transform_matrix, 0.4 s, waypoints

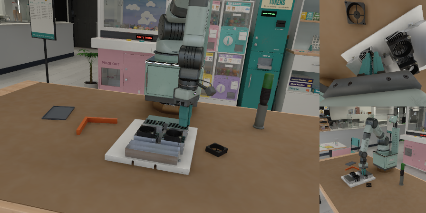R 377 94 88, 0 0 -100, 93 -36 0, 11. Camera 1210 152 428, -93 -17 -33, -20 98 7
matrix: 0.360 0.933 0.003 0.377 0.933 -0.360 0.003 0.094 0.004 0.002 -1.000 0.088; gripper: 0.011

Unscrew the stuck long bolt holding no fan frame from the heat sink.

matrix: 0.818 0.575 0.003 0.377 0.575 -0.818 0.002 0.093 0.004 0.000 -1.000 0.088
